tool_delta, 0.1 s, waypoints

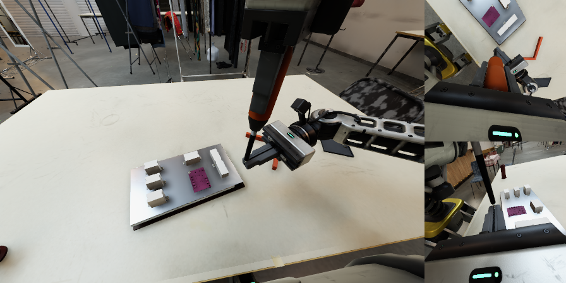R 84 264 190, -90 21 -39, -40 0 92, 2. L 75 101 185, -1 100 0, 58 0 82, 34. Base. Head -8 46. Camera 411, 0 72 69, 100 0 0

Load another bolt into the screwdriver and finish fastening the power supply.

R500500499500500500498 L500500498500500531466 B500500500 E502500
